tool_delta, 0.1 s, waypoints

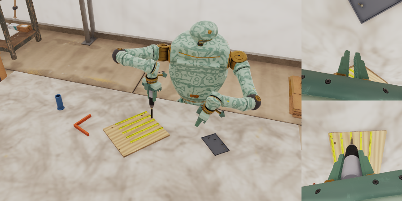R 7 1045 1368, 1 100 1, 69 0 -72, 30. L 268 1144 1255, -34 93 14, -38 0 -92, 11. Base. Camera 1240, 0 61 79, 100 0 0

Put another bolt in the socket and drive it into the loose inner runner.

R500500499500499499490 L519497499502510546500 B500501500
